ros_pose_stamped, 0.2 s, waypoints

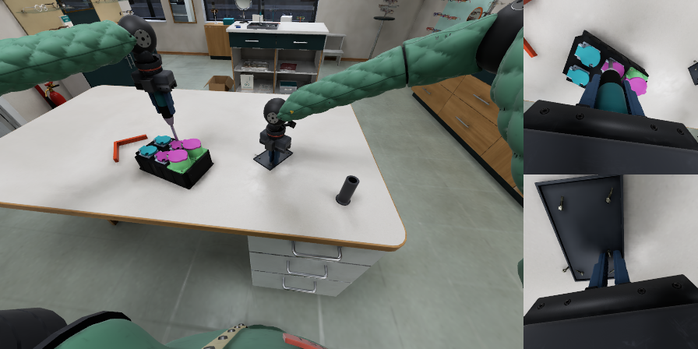R 729 31 15, 0 0 -100, -49 -87 0, 11. L 719 412 214, 0 1 -100, 0 -100 -1, 36. Base. Camera 142 13 533, 69 8 -72, 12 -99 0
right_pose: {position: {x: 0.7292, y: 0.0311, z: 0.0150}, orientation: {x: 0.967, y: -0.254, z: 0.000, w: 0.001}}
right_gripper: {position: 0.0113}
left_pose: {position: {x: 0.7185, y: 0.4118, z: 0.2141}, orientation: {x: -1.000, y: 0.001, z: -0.002, w: 0.003}}
left_gripper: {position: 0.0356}
base: {forward: 0.0000, left: 0.0000, turn_left: 0.000}

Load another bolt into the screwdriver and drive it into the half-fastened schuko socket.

right_pose: {position: {x: 0.7293, y: 0.0312, z: 0.0140}, orientation: {x: 0.967, y: -0.254, z: 0.000, w: 0.001}}
left_pose: {position: {x: 0.7187, y: 0.4117, z: 0.2093}, orientation: {x: -1.000, y: 0.002, z: -0.002, w: 0.001}}
left_gripper: {position: 0.0300}
